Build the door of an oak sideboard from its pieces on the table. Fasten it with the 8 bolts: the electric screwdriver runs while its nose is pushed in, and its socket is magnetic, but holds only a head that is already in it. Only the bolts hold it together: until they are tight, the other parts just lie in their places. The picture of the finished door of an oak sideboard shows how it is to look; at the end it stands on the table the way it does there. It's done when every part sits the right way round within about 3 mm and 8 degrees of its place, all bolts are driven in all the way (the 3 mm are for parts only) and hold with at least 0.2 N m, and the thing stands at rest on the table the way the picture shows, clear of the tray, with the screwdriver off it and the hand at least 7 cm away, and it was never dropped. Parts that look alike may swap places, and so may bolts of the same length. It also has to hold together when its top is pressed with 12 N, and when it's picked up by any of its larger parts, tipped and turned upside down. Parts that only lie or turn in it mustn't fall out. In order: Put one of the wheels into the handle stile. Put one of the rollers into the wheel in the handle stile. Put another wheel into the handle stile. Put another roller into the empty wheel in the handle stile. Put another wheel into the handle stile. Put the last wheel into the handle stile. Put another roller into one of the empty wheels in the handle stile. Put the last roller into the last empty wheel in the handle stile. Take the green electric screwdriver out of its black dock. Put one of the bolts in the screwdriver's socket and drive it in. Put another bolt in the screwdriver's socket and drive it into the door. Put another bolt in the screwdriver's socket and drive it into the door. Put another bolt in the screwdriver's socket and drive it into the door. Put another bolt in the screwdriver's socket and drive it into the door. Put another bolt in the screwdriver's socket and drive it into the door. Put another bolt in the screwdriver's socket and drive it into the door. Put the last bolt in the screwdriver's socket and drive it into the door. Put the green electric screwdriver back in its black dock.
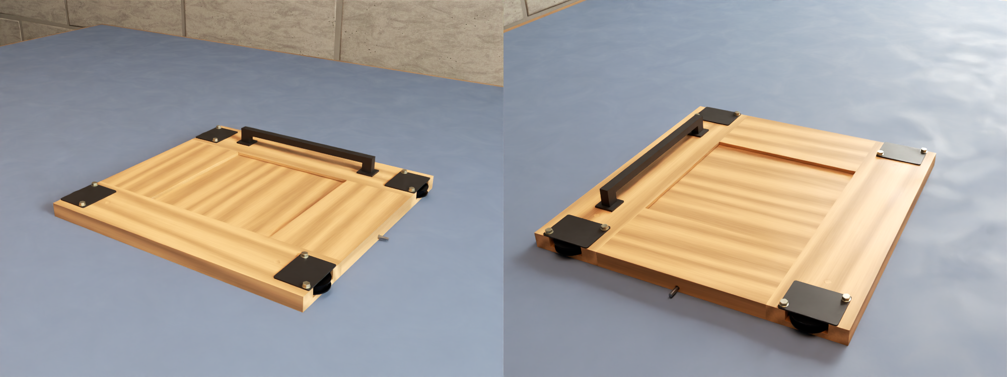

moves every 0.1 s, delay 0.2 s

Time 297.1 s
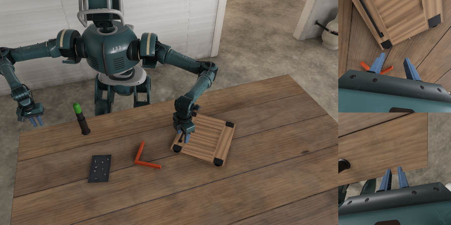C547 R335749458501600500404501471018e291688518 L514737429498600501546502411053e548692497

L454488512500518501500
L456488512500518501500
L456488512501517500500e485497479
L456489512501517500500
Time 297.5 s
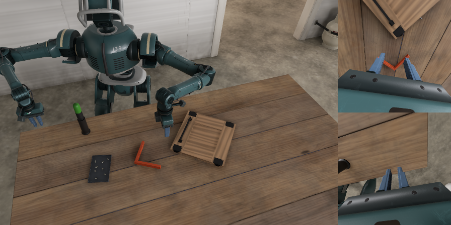C547 R335749458501600500404501471018e291688518 L493731435499600502520502402053e545693490

L455489513500518500500e482491477
L454487513500518500500e481481477
Re500501500 L455484512500517500500e478477477
L455487512500518501500e476478477
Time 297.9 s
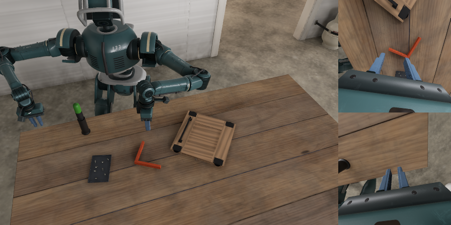C547 R335749458501600500404501471018e291687518 L474726441500600503493503400053e537691481

Re500503500 L456490513501518501500
L456489513500517501500e470482479
L456491514500517500500e468478481
L455489514500518500500
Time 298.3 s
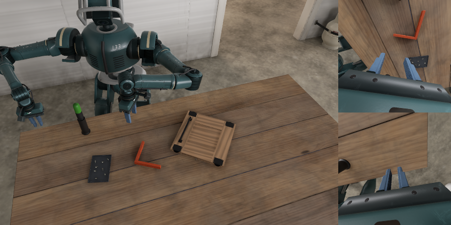C547 R335749458501600500404501471018e291687518 L454721447501600503467503406053e526682470

L454490513501518500500
L455489511500517501500
L455490511500517501500e461483489
L454491512500518500500e458478492
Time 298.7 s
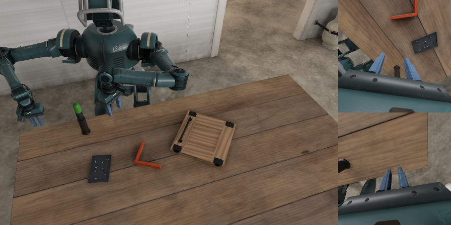C547 R335749458501600500404501471018e291688518 L434716453502600503443503418053e510675461

L452491512500518500500
L453493512500517501500
L453495512500517501500
L453497513500518501500
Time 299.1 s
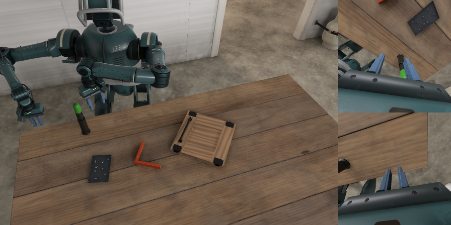C547 R335749458501600500404501471018e291688518 L414712458503600502423504437053e491668457

L456499512500517501500
L462502511500515500500
L470504509499512500500
L481505507499508501500
